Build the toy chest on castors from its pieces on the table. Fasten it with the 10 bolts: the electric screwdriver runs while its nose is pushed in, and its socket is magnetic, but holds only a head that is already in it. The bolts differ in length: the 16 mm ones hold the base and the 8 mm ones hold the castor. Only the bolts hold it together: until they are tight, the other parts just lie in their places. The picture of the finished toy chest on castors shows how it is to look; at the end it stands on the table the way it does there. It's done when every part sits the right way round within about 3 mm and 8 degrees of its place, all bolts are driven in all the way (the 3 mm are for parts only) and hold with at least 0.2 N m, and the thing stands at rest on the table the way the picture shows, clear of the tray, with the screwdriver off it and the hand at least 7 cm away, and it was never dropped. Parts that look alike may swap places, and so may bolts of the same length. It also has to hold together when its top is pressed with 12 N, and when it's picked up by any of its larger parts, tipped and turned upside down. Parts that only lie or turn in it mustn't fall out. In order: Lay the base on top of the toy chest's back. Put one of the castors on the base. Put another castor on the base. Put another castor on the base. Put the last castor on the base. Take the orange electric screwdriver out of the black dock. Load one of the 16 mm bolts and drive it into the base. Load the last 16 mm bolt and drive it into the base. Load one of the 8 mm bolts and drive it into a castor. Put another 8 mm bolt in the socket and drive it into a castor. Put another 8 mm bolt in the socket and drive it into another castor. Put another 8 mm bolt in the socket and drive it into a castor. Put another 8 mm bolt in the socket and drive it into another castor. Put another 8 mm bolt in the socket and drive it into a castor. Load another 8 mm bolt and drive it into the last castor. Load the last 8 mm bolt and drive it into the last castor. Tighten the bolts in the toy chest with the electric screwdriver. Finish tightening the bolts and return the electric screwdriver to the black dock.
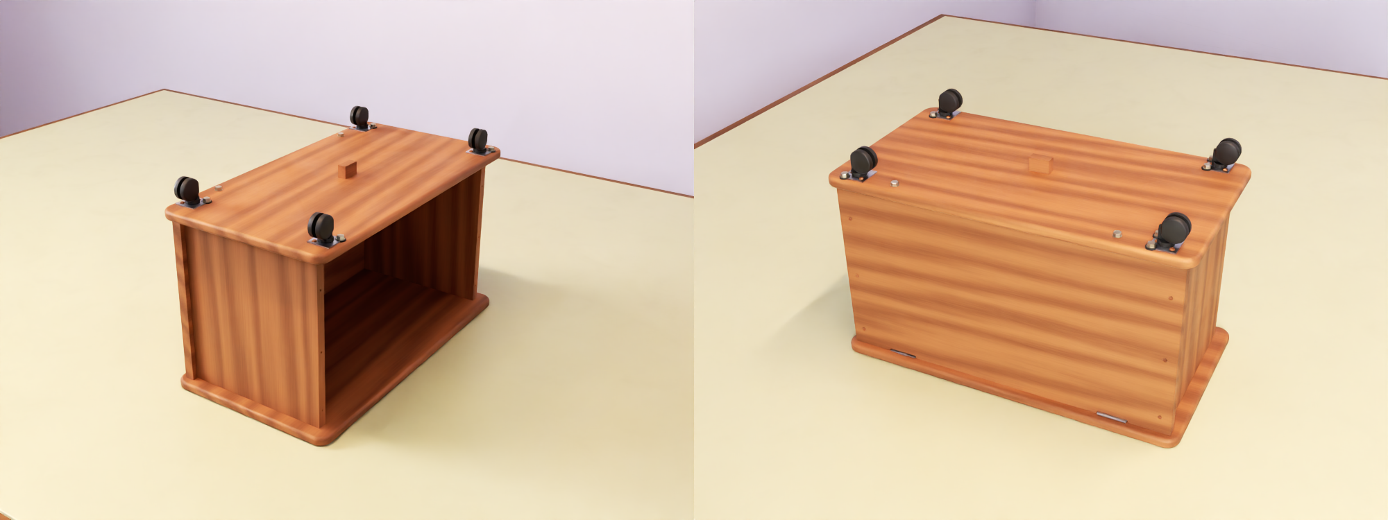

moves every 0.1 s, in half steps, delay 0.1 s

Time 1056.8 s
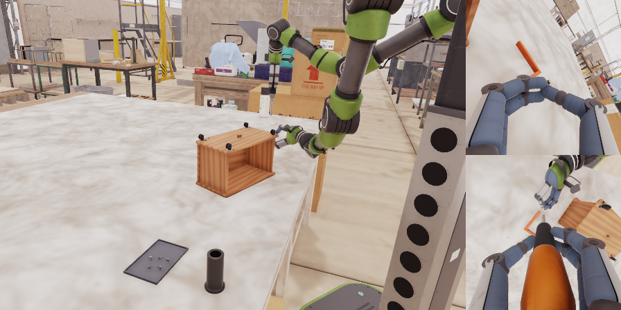C522 R549562628497599484494484401018t500482644i512519646m488516646e618535575 L551621619420529553522433571000t500504629i512496631m488496631e589567506

Lm500502499
hold
Li500501499
hold
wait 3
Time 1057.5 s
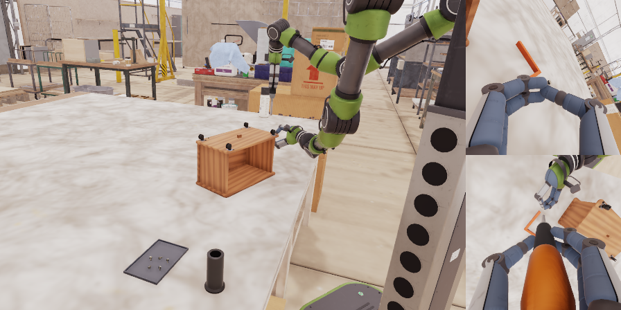C522 R549562628497599484494484401018t500482644i512519646m488516646e618535575 L551621619420529553522433571000t500504629i512496631m488496631e589567506

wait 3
Lt500496498i500504498m500504498
hold
Lt500497499
Lt500501501i500500499m500500499
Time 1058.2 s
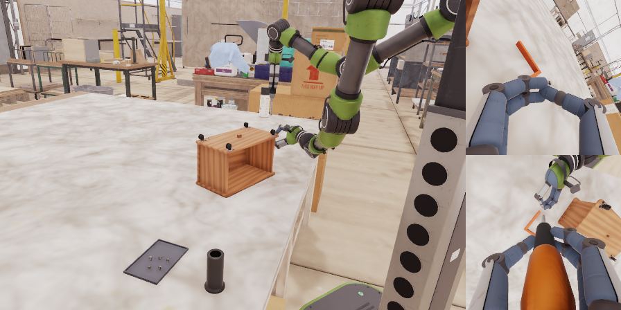C522 R549562628497599484494484401018t500482644i512519646m488516646e618535575 L551621619420529553522433571000t500503628i512497631m488497630e589567506

R502498498
R503506496
R505518495 Lt500497499i500504499m500504499
R507540487
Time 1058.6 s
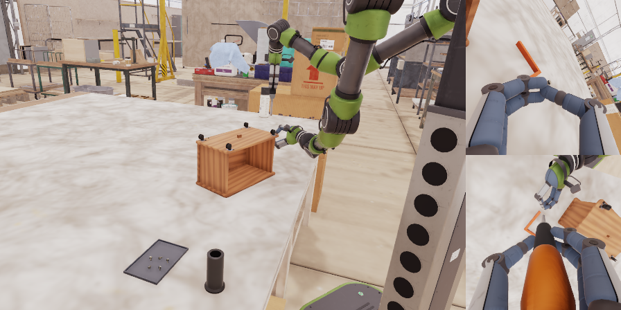C522 R549563628497599484494484401018t500482644i512519646m488516646e618535575 L551621619420529553522433571000t500504629i512496631m488496630e589567506

R507558483
R508570481 Lt500502501i500499500m500499500
R507568485
R504552489
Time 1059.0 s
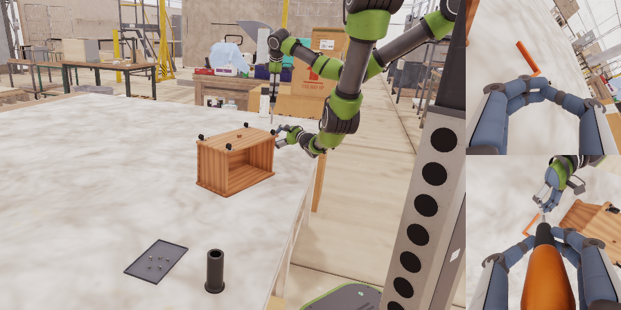C522 R550573626497599484494484401018t500482644i512519646m488516646e620539573 L551621619420529553522433571000t500504629i512497631m488496631e589567506

R502534492 Li500500499m500501499
R501516496 Lt500500499
Lt500499499
Li500501499
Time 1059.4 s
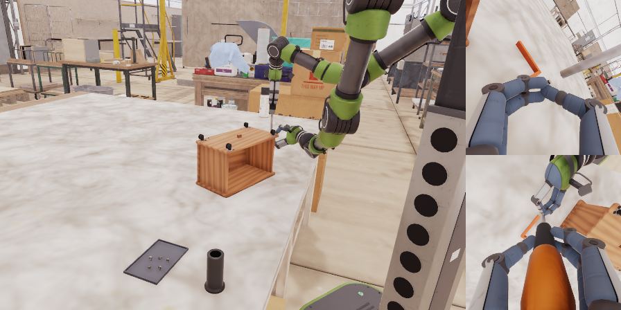C522 R550579625497599484494484401018t500482644i512519646m488516646e622542571 L551621619420529553522433571000t500505629i512496631m488496631e589567506

Lm500502499
hold
Ri500483493 Lt500496498i500504498m500504498
Lt500499500i500501499m500501499
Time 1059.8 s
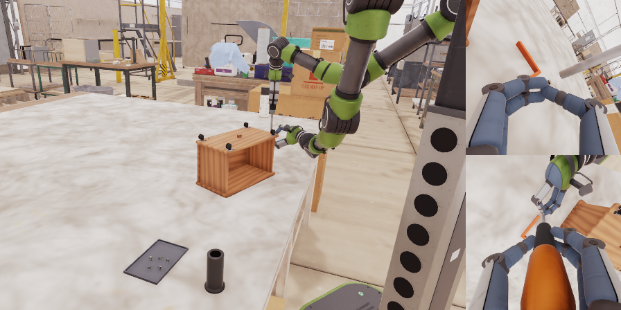C522 R550579625497599484494484401018t500482644i512519646m488516646e622542571 L551621619420529553522433571000t500504629i512496631m488496631e589567506

Lt500496499i500503499m500504499
hold
Lt500501501i500500499m500500499
Lt500502500i500499499m500499499
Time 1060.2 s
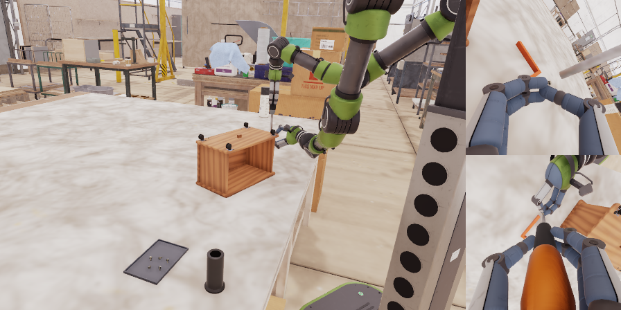C522 R550579625497599484494484401018t500482644i512519646m488516646e622542571 L551621619420529553522433571000t500503629i512497631m488497631e589567506

hold
Lt500496498i500504498m500504498
Lt500499499i500502499m500502499
Lt500496499i500504499m500504499
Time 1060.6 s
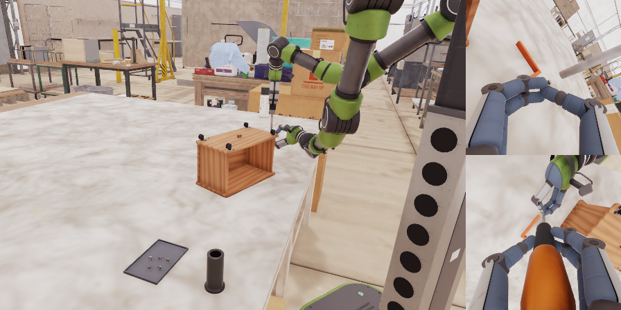C522 R550579625497599484494484401018t500482644i512519646m488516646e622542571 L551621619420529553522433571000t500503628i512497631m488496630e589567506

Lt500501501i500500499m500501500
hold
Lt500502501i500499500m500500499
Lt500496498i500504498m500504498
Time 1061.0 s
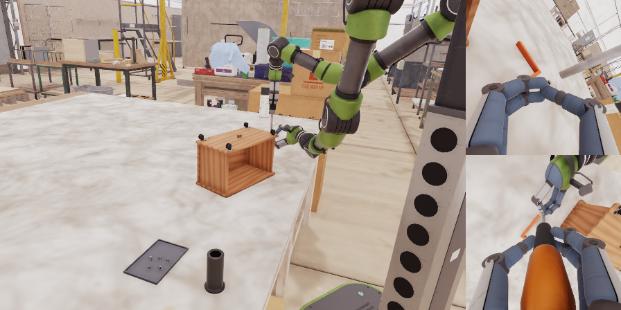C522 R550579625497599484494484401018t500482644i512519646m488516646e622542571 L551621619420529553522433571000t500504629i512496631m488496631e589567506

hold
hold
Lt500502501i500499500m500499500
hold
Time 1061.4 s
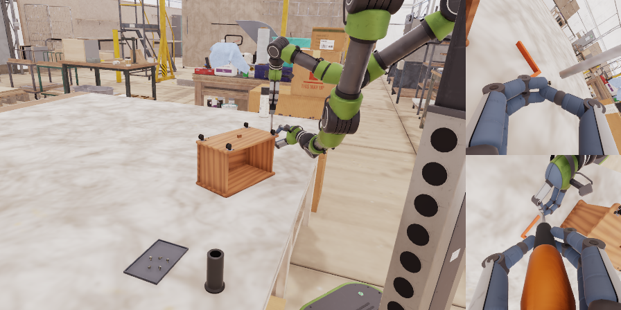C522 R550579625497599484494484401018t500482644i512519646m488516646e622542571 L551621619420529553522433571000t500503629i512497631m488497631e589567506

hold
Li500501499m500501499
Lt500499499
hold
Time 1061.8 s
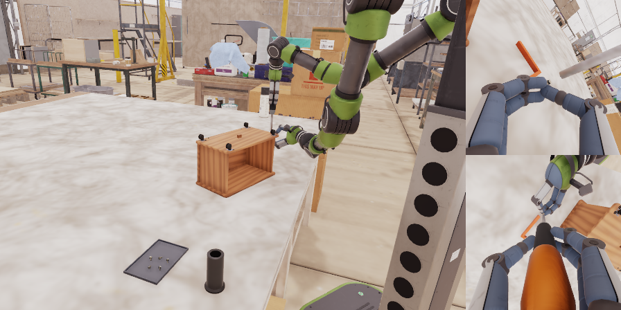C522 R550579625497599484494484401018t500482644i512519646m488516646e622542571 L551621619420529553522433571000t500505629i512496631m488496631e589567506

Lm500502499
Lt500496498i500504498m500505498
hold
Lm500504499
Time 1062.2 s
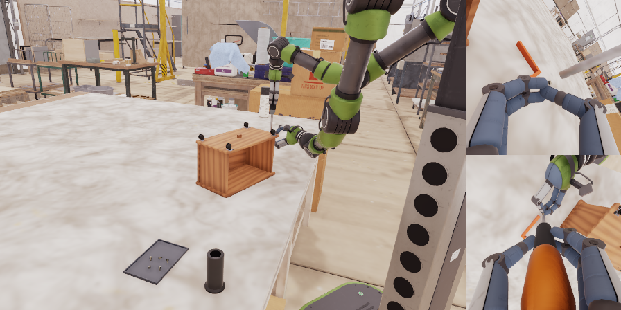C522 R550579625497599484494484401018t500482644i512519646m488516646e622542571 L551621619420529553522433571000t500503628i512497631m488497630e589567506

Lt500501501i500499500m500499500
Rt500520491
hold
Lt500496498i500504498m500504498
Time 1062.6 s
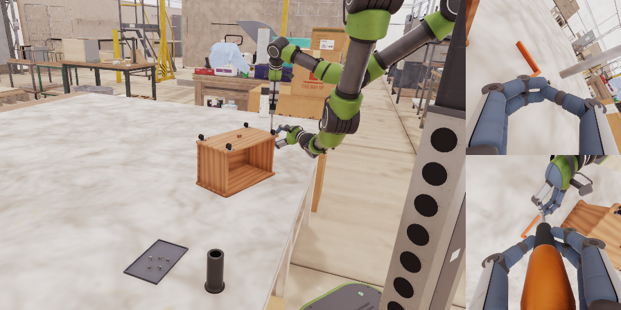C522 R550579625497599484494484401018t500482644i512519646m488516646e622542571 L551621619420529553522433571000t500504629i512496631m488496631e589567506

Lt500500499i500501499m500501499
Lt500497498i500504498m500504498
Lt500501501i500500499m500501500
hold
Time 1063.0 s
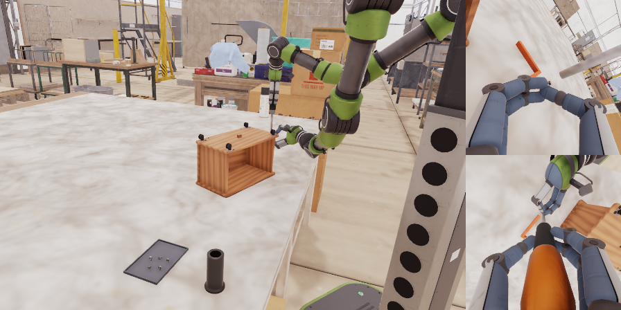C522 R550579625497599484494484401018t500482644i512519646m488516646e622542571 L551621619420529553522433571000t500503628i512497631m488496630e589567506

hold
Lt500496498i500504498m500504498
hold
hold
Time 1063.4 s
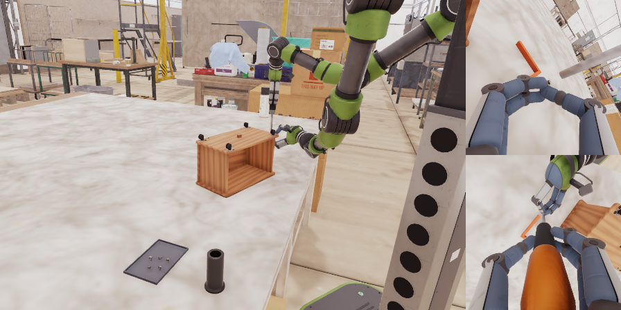C522 R550579625497599484494484401018t500482644i512519646m488516646e622542571 L551621619420529553522433571000t500503629i512496631m488497631e589567506

R503498496 Lt500502501i500499500m500499500
R503502494500496500500
R503506494500494502500
R503510494500492502500 Li500501499m500501499
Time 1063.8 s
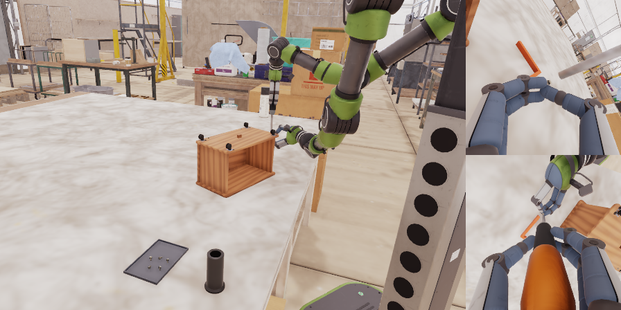C522 R550580624498599484495484401018t500482644i512519646m488516646e622542571 L551621619420529553522433571000t500504629i512496631m488496631e589567506

R505512497502494502500 Lt500499500
R503510496
R503506496
R500504498 Lt500496498i500504498m500504498
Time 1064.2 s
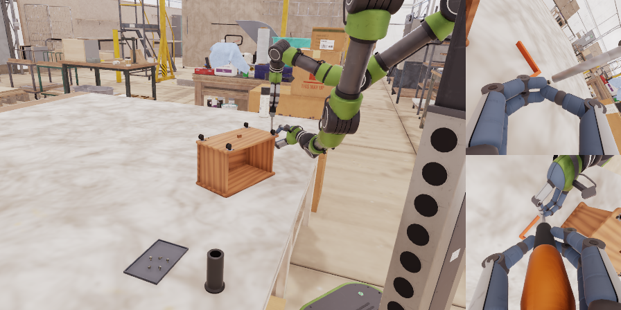C522 R551582624497599485498484401018t500482644i512519646m488516646e623544570 L551621619420529553522433571000t500504629i512496631m488496631e589567506

hold
R500502498
R500500500500494500500 Lt500502501i500499500m500499500
R500498500500484502500
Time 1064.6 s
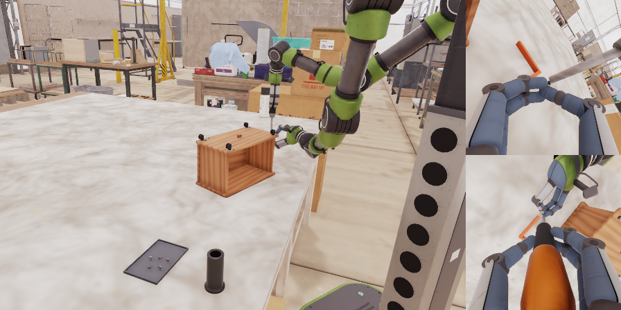C522 R550583624497599485498485401018t500482644i512519646m488516646e624544570 L551621619420529553522433571000t500503629i512497631m488496631e589567506

R500498500500488502500 Lm500500499
R501496496500512498500 Li500501499m500502499
R501496494501524496500 Lt500499499
R503496494500502500500
